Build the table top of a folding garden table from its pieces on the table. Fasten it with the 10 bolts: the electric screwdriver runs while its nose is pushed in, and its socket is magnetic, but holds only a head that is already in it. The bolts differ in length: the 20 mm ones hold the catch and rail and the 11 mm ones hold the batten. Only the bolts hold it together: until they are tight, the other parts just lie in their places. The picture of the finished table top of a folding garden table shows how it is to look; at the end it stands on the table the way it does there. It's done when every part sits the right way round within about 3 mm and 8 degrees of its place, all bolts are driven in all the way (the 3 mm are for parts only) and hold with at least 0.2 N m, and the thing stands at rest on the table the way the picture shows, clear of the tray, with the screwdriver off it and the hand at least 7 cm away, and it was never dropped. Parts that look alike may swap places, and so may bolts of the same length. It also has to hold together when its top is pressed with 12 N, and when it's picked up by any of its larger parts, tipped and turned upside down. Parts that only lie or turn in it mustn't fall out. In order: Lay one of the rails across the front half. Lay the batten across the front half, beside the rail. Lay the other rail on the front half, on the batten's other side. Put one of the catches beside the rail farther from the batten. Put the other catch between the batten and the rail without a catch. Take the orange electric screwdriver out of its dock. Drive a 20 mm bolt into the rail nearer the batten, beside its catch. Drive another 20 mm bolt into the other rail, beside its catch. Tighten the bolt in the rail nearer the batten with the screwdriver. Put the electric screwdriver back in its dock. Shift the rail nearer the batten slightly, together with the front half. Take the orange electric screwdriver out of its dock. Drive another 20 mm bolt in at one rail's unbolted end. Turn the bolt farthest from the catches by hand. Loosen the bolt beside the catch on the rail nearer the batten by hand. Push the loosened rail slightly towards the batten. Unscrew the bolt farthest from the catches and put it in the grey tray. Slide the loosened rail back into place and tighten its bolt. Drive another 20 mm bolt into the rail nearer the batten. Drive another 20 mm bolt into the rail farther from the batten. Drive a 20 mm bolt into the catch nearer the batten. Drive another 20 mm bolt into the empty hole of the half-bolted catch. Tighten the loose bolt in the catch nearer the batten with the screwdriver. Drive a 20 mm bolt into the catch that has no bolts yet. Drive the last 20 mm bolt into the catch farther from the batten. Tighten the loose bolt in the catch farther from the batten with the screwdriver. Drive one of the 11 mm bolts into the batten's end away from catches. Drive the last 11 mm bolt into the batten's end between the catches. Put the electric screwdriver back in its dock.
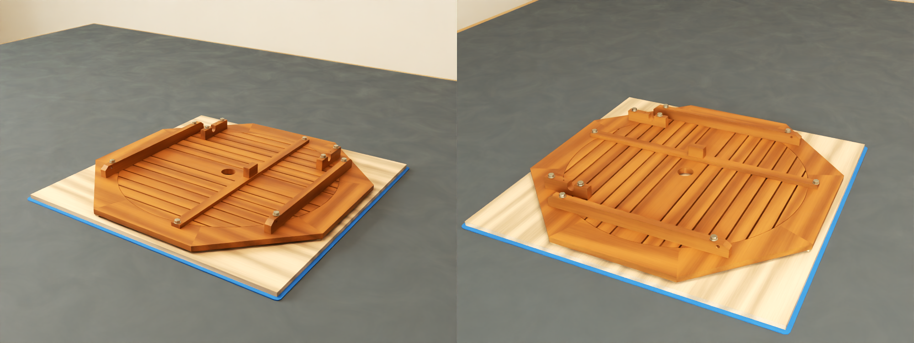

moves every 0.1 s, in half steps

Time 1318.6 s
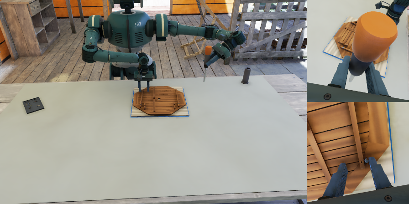C535 R482698570500600500400500500040e411628557 L571641551422561484479498598029e593624632

hold
R506500494
R507500488
R507498488
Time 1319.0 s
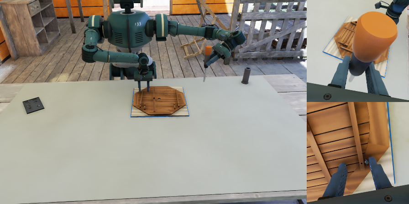C535 R482698569500600500400500500041e411628557 L571641551422561484479498598029e593624632

hold
hold
hold
hold
